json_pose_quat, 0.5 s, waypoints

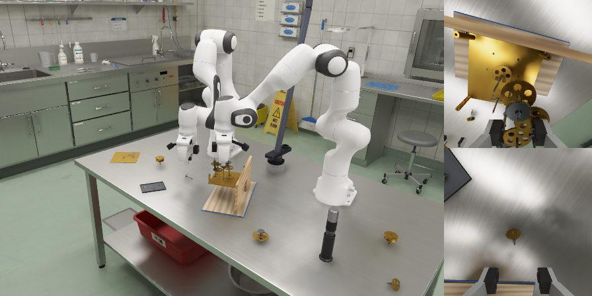R 404 -253 100, 0 0 -100, -86 -50 0, 44. L 431 7 195, 0 0 -100, 75 66 0, 35. Camera 1508 967 858, -68 -62 -39, -68 73 3
{"right": {"position": [0.404, -0.253, 0.100], "rotation": [0.000, 0.867, -0.498, -0.003], "gripper": 0.044}, "left": {"position": [0.431, 0.007, 0.195], "rotation": [0.003, -0.411, -0.912, -0.001], "gripper": 0.035}}

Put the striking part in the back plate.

{"left": {"position": [0.431, 0.008, 0.166], "rotation": [0.000, -0.411, -0.912, 0.002], "gripper": 0.000}}
